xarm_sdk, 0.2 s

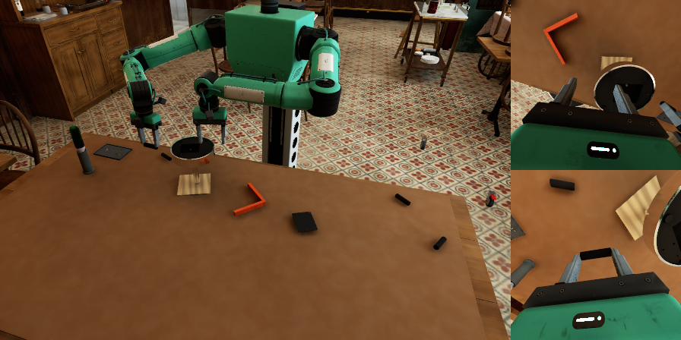R 597 -242 177, 6 4 -100, -7 100 3, 59. L 553 30 244, 0 0 -100, 44 -90 0, 72. Base. Camera 1391 670 864, -71 -39 -59, -48 88 0
right.set_servo_cartesian([597.2, -241.5, 177.5, 178.1, 3.5, -176.1])
right.set_gripper_position(457)
left.set_servo_cartesian([553.3, 30.3, 243.5, 179.9, 0.1, 26.1])
left.set_gripper_position(558)
base.move(0.0, 0.0, 0.0)

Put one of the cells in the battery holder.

right.set_servo_cartesian([587.7, -207.3, 217.5, 176.5, 3.0, -192.7])
right.set_gripper_position(380)
left.set_servo_cartesian([539.3, 83.3, 242.6, 179.9, 0.1, 21.6])
base.move(-0.1, 0.1, 0.0)
